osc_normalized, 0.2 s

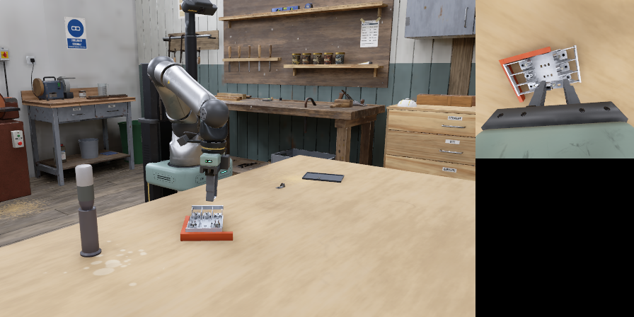R 521 -390 82, -5 -3 -100, -50 87 0, 34. Base. Camera 1265 -1222 430, -60 77 -22, 79 62 0

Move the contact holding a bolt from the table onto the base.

[-0.009, 0.085, -0.033, 0.000, 0.000, 0.139, 0.44, 0.000, 0.000, 0.000]
